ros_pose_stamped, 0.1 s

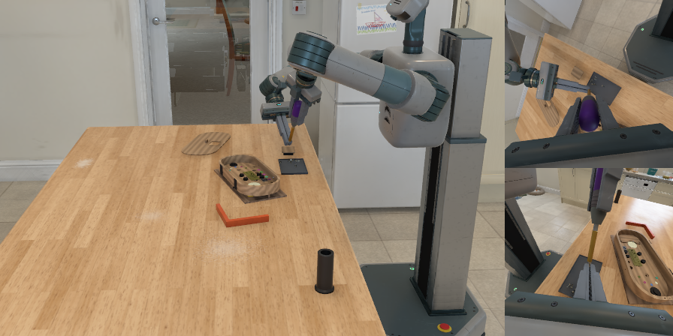R 446 -142 852, -20 76 -62, 97 25 0, 2. L 424 -67 965, 10 -50 -86, -57 68 -46, 34. Base. Camera 646 1947 1562, -3 -93 -36, -100 4 -1
right_pose: {position: {x: 0.4456, y: -0.1418, z: 0.8524}, orientation: {x: -0.550, y: -0.711, z: -0.269, w: 0.345}}
right_gripper: {position: 0.0020}
left_pose: {position: {x: 0.4242, y: -0.0665, z: 0.9651}, orientation: {x: 0.302, y: -0.917, z: 0.260, w: 0.030}}
left_gripper: {position: 0.0344}
base: {forward: 0.0000, left: 0.0000, turn_left: 0.000}

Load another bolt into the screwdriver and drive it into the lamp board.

right_pose: {position: {x: 0.4458, y: -0.1417, z: 0.8528}, orientation: {x: -0.549, y: -0.711, z: -0.269, w: 0.346}}
right_gripper: {position: 0.0031}
left_pose: {position: {x: 0.4249, y: -0.0688, z: 0.9613}, orientation: {x: 0.302, y: -0.916, z: 0.262, w: 0.030}}
left_gripper: {position: 0.0244}
base: {forward: -0.0001, left: 0.0000, turn_left: 0.000}
